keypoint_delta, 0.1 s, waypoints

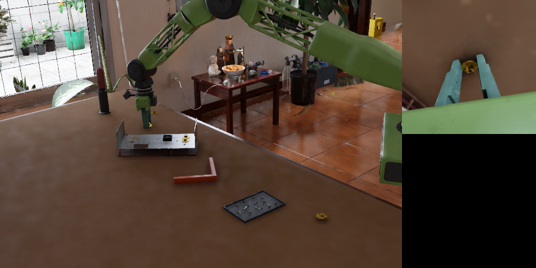R -246 727 1804, 0 100 0, 12 0 99, 28. Base. Camera 725, -2 39 92, 100 4 0

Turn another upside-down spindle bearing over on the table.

R499502500503500510501500490 B500500500
